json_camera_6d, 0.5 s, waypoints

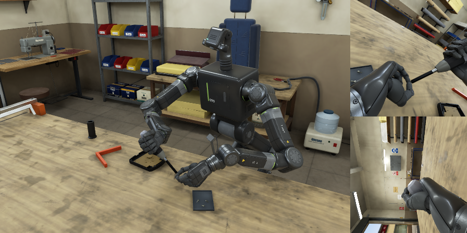R -83 78 1081, 33 -19 -92, -79 48 -38, 0, tips 36 65 103, 20 37 70, 5 36 70, -9 31 67, -21 29 66. L 6 237 1167, -80 25 54, 39 -46 80, 0, tips 19 -39 106, 20 -51 107, 7 -45 63, -11 -43 56, -22 -42 51. Base. Camera 734, -2 -92 -39
{"right": {"position": [-0.083, 0.078, 1.081], "rotation": [-0.514, -0.858, -0.009, -0.792, 0.478, -0.381], "gripper": 0.000, "thumb": [0.036, 0.065, 0.103], "index": [0.020, 0.037, 0.070], "middle": [0.005, 0.036, 0.070], "ring": [-0.009, 0.031, 0.067], "little": [-0.021, 0.029, 0.066]}, "left": {"position": [0.006, 0.237, 1.167], "rotation": [-0.449, -0.852, -0.268, 0.390, -0.457, 0.799], "gripper": 0.000, "thumb": [0.019, -0.039, 0.106], "index": [0.020, -0.051, 0.107], "middle": [0.007, -0.045, 0.063], "ring": [-0.011, -0.043, 0.056], "little": [-0.022, -0.042, 0.051]}, "base": [0.000, 0.000, 0.000]}

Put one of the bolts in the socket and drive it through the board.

{"right": {"position": [-0.083, 0.077, 1.081], "rotation": [-0.516, -0.857, -0.009, -0.791, 0.481, -0.378], "gripper": 0.000, "thumb": [0.033, 0.074, 0.097], "index": [0.021, 0.045, 0.054], "middle": [0.005, 0.042, 0.054], "ring": [-0.010, 0.042, 0.047], "little": [-0.023, 0.041, 0.046]}, "left": {"position": [0.005, 0.238, 1.166], "rotation": [-0.427, -0.879, -0.210, 0.166, -0.305, 0.938], "gripper": 0.000, "thumb": [0.020, -0.045, 0.102], "index": [0.020, -0.047, 0.105], "middle": [0.007, -0.045, 0.063], "ring": [-0.011, -0.043, 0.056], "little": [-0.022, -0.042, 0.052]}, "base": [0.000, 0.000, 0.000]}
